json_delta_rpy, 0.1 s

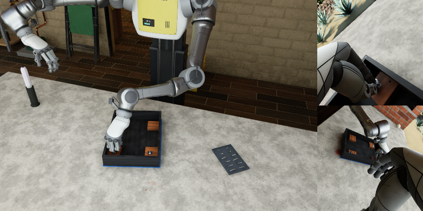R 586 -368 293, 0 0 -100, 17 98 0, 79, tips 11 4 134, 25 98 136, 6 99 136, -11 99 131. L 747 18 43, 4 1 -100, -99 11 -4, 0, tips 17 -41 134, 17 -59 135, 7 -47 78, -11 -43 69. Base. Camera 1454 445 863, -77 -25 -59, -31 95 0

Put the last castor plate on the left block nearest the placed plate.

{"left": {"position": {"x": -0.7, "y": 0.0, "z": -0.1}, "rotation": {"roll": 0.0, "pitch": 0.0, "yaw": 0.5}}}
